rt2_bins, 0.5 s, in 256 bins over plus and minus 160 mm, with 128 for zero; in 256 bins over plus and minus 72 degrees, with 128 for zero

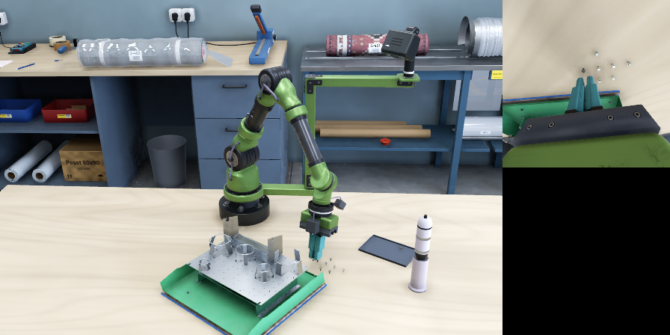R 279 240 37, 15 -9 -98, 50 87 0, 6. Camera 1553 246 907, -90 -13 -42, -12 99 -4

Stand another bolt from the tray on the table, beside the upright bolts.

0 128 126 113 127 127 127 255
